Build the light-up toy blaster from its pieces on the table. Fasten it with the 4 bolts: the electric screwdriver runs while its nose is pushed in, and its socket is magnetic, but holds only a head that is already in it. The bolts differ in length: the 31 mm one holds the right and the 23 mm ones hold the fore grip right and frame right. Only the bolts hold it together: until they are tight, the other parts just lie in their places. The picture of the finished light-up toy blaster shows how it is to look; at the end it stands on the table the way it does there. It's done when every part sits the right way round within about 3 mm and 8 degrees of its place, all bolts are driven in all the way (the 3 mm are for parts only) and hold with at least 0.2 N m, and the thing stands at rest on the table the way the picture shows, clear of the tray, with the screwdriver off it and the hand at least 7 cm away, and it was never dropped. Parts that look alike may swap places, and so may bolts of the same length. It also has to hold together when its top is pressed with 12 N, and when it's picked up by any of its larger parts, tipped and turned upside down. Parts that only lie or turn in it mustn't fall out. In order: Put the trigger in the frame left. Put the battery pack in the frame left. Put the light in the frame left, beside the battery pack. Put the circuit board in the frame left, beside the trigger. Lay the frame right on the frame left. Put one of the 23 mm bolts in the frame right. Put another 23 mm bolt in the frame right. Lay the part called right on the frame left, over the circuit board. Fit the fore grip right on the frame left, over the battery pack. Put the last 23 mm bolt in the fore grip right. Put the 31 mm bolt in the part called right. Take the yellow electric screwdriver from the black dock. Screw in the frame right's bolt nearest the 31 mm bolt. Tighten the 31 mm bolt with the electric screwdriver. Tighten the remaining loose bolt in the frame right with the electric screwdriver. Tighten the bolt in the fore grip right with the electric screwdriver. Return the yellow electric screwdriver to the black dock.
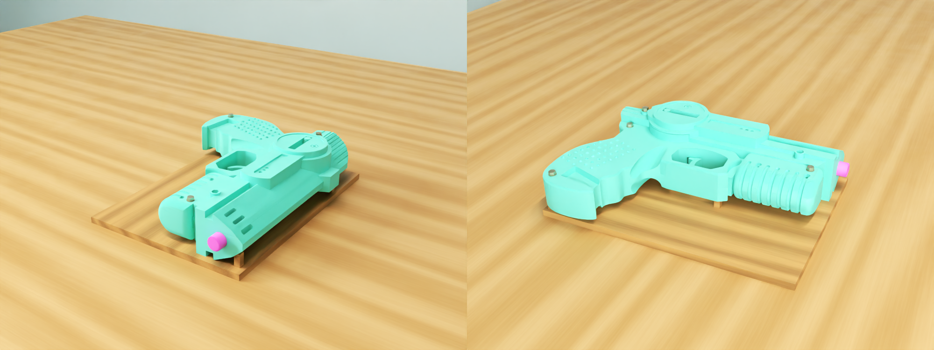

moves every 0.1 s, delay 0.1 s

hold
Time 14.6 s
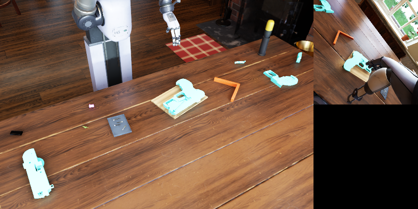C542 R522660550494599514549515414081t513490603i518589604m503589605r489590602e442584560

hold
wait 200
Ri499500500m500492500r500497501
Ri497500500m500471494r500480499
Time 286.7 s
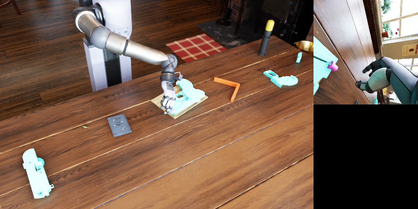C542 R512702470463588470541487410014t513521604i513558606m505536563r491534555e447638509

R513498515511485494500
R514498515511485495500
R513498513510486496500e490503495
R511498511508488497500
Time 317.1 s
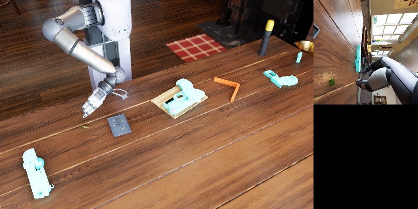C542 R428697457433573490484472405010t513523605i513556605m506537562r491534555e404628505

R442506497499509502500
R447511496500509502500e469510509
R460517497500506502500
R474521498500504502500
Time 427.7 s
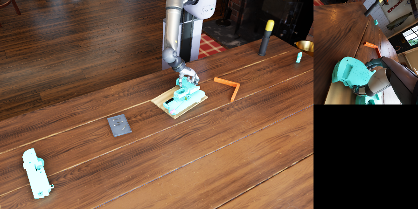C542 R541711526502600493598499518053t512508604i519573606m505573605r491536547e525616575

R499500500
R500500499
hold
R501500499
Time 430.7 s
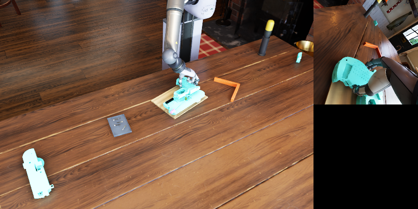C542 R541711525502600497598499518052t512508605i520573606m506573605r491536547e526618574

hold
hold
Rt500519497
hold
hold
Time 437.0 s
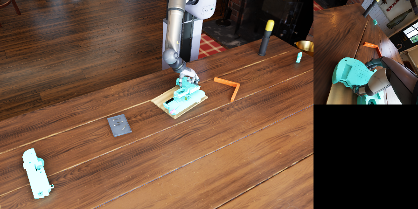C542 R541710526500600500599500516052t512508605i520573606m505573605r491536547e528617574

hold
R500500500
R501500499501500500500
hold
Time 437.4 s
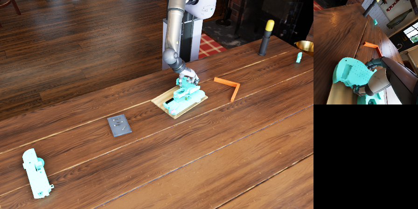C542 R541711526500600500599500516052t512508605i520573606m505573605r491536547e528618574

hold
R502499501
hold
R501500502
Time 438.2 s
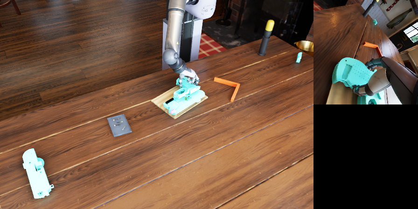C542 R541711525500600501599500516052t512508605i520573606m505573605r491536547e528618574

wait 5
R500500500501500500500
R500501500502500500500
hold
R500501500502500500500t501519498
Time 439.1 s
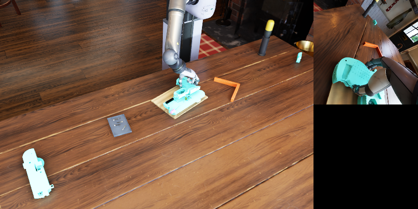C542 R541711525500600502599500516052t512508604i520573606m505573605r491536547e528619573

R500502500
R500502500502500500500
R500503500502500500500
hold
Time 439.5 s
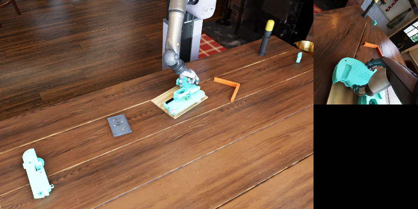C542 R541711525500600504599500516052t512508604i520573606m505573605r491536547e529620573

R500499500500500500500
R500499501500500500500
hold
hold
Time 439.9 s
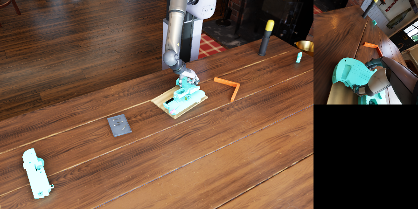C542 R541711525499600505599500516052t512508604i520573606m505573605r491536547e529620573

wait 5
R501500500
R502500500498500499500
R502500501497499499500
R502500501
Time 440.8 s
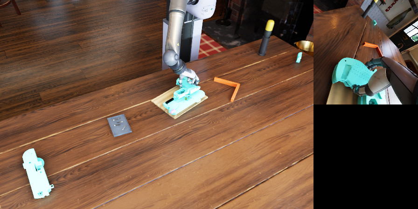C542 R541711525500600504599500516052t512508604i520573606m505573605r491536547e529620573

R502500502
hold
R501500502
R500500503
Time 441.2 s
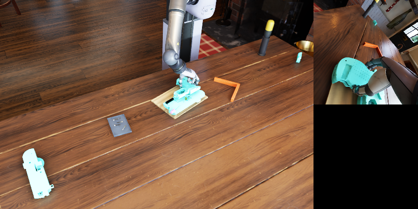C542 R542711525500600502599500517052t512508604i520573606m505572605r491536547e529619573

R499500503
R499500502
R499500501
R499500500
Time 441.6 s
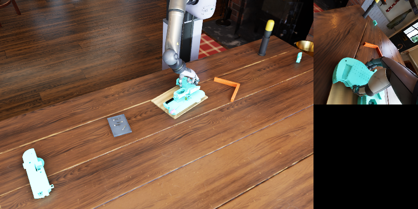C542 R541711526500600502599500517052t512508604i520573606m505572605r491536547e529619573

hold
R500500499
hold
R501500499
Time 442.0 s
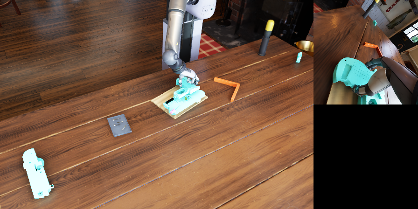C542 R541711525500600503599499517052t512508604i520573606m505573605r491536547e528619573

R502500499
hold
R503500500501500500500
hold
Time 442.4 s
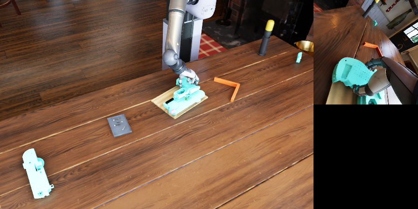C542 R541711525500600503599499517052t513508605i520573606m506572605r491536547e529620573

R502501501
hold
R501500502t500520498
hold
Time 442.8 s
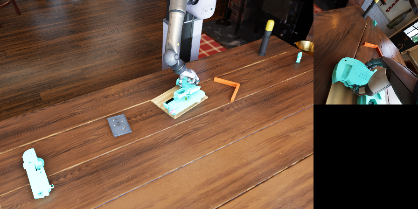C542 R541711525500600504599500517052t513508605i520573606m505572605r491536547e529620573

R501500502500500499500
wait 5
R501501501
R500501500
R500501500501500500500
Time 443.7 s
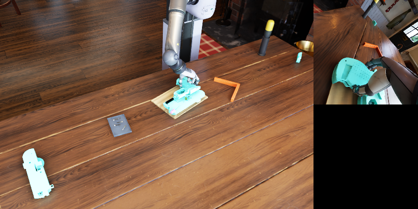C542 R541711525500600504599499517052t512508605i520573606m505572605r491536547e529620573

R500502500
R500502500502500500500
R500503500
R500504500502500500500
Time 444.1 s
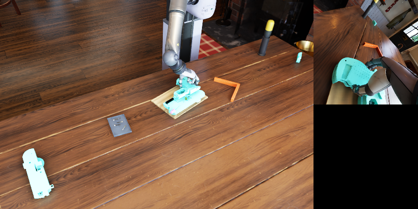C542 R541711525500600505599499517052t512508605i520573606m505572605r491536547e529621573

hold
R500499500500500500500
hold
hold
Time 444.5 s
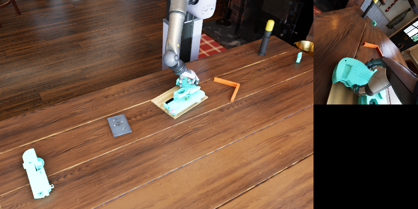C542 R541711525500600506599499517052t512508605i520573606m505572605r491536547e529621572

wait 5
R501499501
R501498502
R501495502499500499500
R501493502497500499500
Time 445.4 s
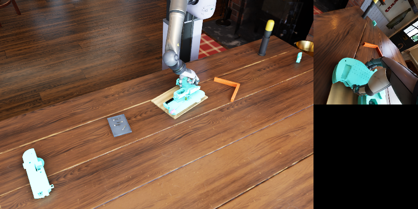C542 R541711525500600506599499517052t512508605i520573606m505573605r491536547e529621573

R501491502496500499500
R501491502496500500500
R501492501497500500500
hold
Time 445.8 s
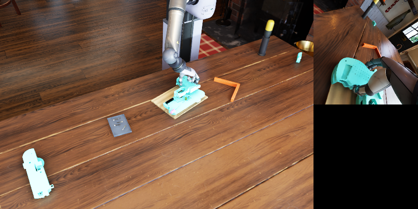C542 R541709525501600502599499517052t512508605i520573606m505573605r491536547e529617574

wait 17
Ri499491500
hold
hold
hold
hold
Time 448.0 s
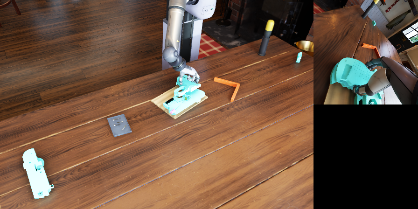C542 R541708525501600501599499517052t512508605i520573606m505573605r491536547e529616574

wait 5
Rt502519497
hold
hold
hold
Rt501519498
hold
hold
R500500501501499501500
R499503501502499502500
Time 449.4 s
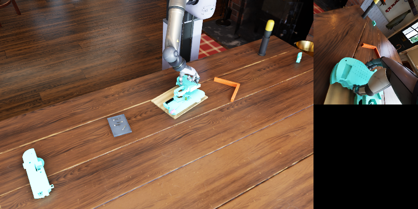C542 R541708525501600501599499517052t513508605i520573606m505573605r491536547e529616574

R499505501503499503500t500519497
R500505501
R500503501
R501502501
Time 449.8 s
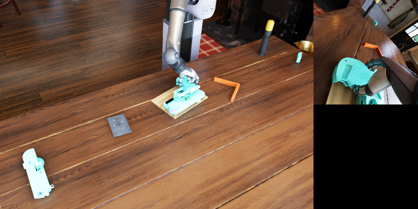C542 R541710525498600504598501518052t512508604i520573606m505573605r491536547e530618573

hold
R501500502
Rt501519498
R501499502
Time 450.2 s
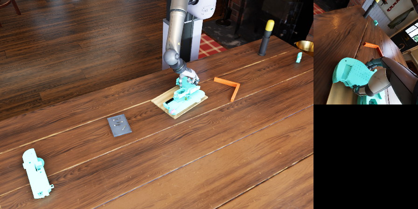C542 R541710526498600504598501518052t512508604i520573606m505573605r491536547e530619573

hold
R500499501
R499499501m500491499
R499499500
hold
R500499500501500500500
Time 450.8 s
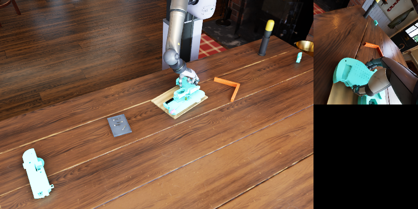C542 R541711526498600504598501518052t512508604i520573606m505573605r491536547e530619573

Rm500490499
R501499501
R502498501
Rt502519498
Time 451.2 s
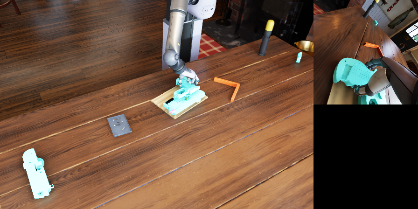C542 R541711525498600505598501518052t512508605i520573606m506573605r491536547e530620573

R502498502
R501499502
hold
hold
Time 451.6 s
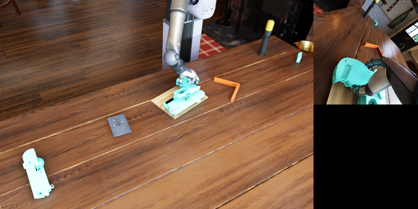C542 R541711526498600505598501518052t512508605i520573606m506572605r491536547e530620573

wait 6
R501499501501500500500
R500499501
R500500501502500500500
R500500500
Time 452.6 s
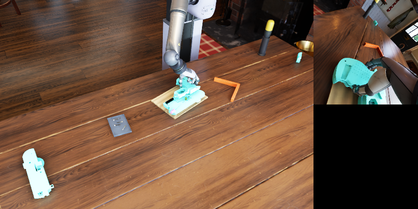C542 R541711526498600506598501518052t512508605i520573606m506572605r491536547e531620573

R500500500502500500500
R500501500
R500501500502500500500
R500502500t501519497
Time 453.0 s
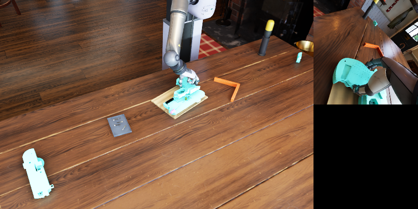C542 R541711526498600508598501518052t513508605i520573606m506572605r491536547e531621572

R500502500502500500500
hold
R500499500500500500500t500519498
hold
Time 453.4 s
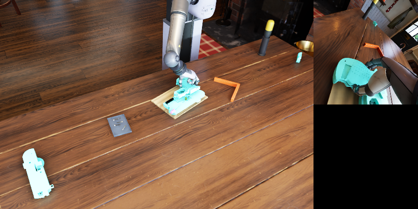C542 R541711525498599510598500518052t513508604i520573606m506573605r491536547e531623572

hold
R501499501
hold
hold
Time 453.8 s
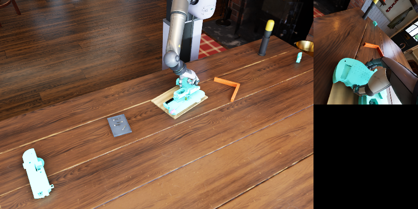C542 R541711525498600509598501518052t512508604i520573606m506572605r491536547e531622572

hold
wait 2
R502499501498500500500
hold
R502499501498500499500
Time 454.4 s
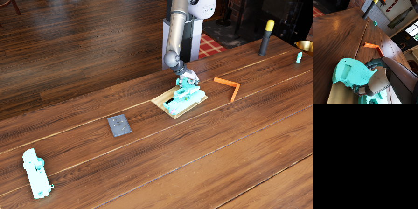C542 R541711525498600508598501518052t512508605i520573606m506572605r491536547e531622572

hold
R501499502
R501499503500500500500
R500499503
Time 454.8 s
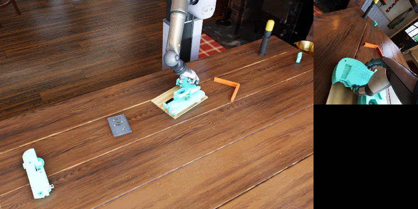C542 R541711525499600507598500518052t513508605i519573606m506572605r491536547e531621572

R499499503
hold
R499499501
R499500500
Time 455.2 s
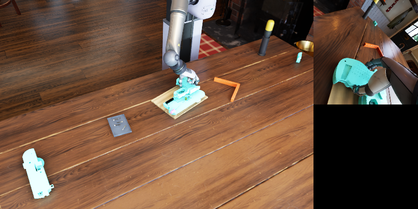C542 R541711526498600507598500517052t512508605i519573606m505572605r491536547e531621572

hold
R500500500
R501499499
R501499499501500500500
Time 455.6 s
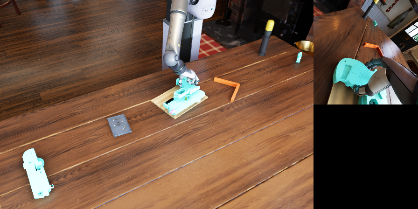C542 R541711526498600507598500518052t512508605i520573606m506572605r491536547e531621572

R502499499
R502500500
R503500501
hold
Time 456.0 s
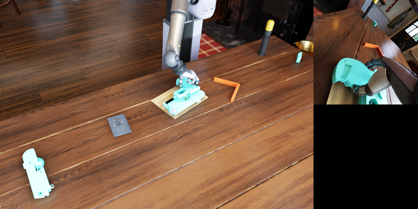C542 R541711525498600508598500518052t513508605i520573606m506572605r491536547e531622572

R502499502
R501500503
R500500503i500492499
R500500503
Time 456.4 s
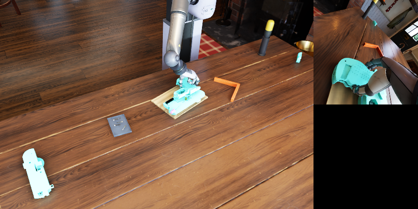C542 R542711525498600508598500517052t512508605i519573606m505572605r491536547e531621572

Rt500520497
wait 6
R500500502
R499500501
R499500501501500500500
